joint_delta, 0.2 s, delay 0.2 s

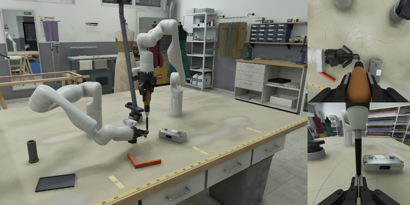R joints -50 84 -51 114 -7 43 129, 335 -144 62, -29 92 -27, 95 30 0, 2. L joints 59 31 -1 72 1 76 -82, 327 -123 264, 0 -1 -100, -37 93 -1, 36. Camera 1424 -866 599, -78 56 -27, 58 81 0

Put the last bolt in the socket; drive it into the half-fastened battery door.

R499500499500499501500498 L508499513499493502450484
